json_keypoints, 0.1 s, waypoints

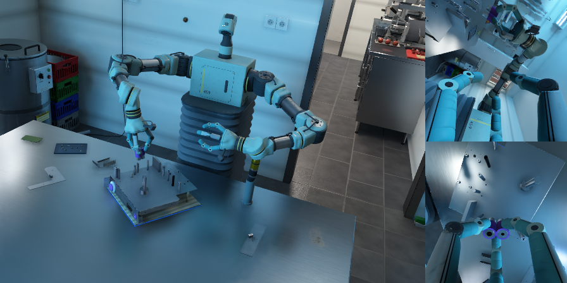R 583 -136 188, -3 22 -97, 75 -64 -17, 23, tips 0 -20 144, 16 10 143, -17 11 143. L 449 77 267, 0 -100 0, 87 0 50, 56, tips 0 36 146, 31 -18 147, -31 -18 147. Base. Camera 1908 573 1025, -85 -26 -46, -35 93 11
{"right": {"points": [586.6, -163.0, 305.4, 567.3, -122.3, 192.1, 599.7, -150.2, 184.8], "thumb": [0.0, -19.7, 143.7], "index": [16.0, 10.3, 143.4], "middle": [-17.4, 10.6, 143.5]}, "left": {"points": [448.3, 196.6, 267.2, 481.6, 76.7, 286.0, 415.9, 76.5, 248.5], "thumb": [0.0, 35.9, 146.2], "index": [30.8, -17.7, 146.5], "middle": [-31.1, -18.0, 146.8]}, "base": [0.0, 0.0, 0.000]}

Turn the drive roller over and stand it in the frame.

{"right": {"points": [603.3, -155.2, 290.2, 587.5, -142.4, 171.0, 611.6, -158.4, 169.6], "thumb": [-1.0, -16.6, 142.6], "index": [2.0, 9.1, 137.3], "middle": [0.3, 3.5, 133.6]}, "left": {"points": [448.7, 196.3, 267.3, 481.8, 76.3, 285.6, 416.1, 76.3, 248.0], "thumb": [0.0, 35.8, 146.1], "index": [31.0, -18.2, 145.9], "middle": [-31.2, -17.7, 146.9]}, "base": [0.0, 0.5, 0.000]}
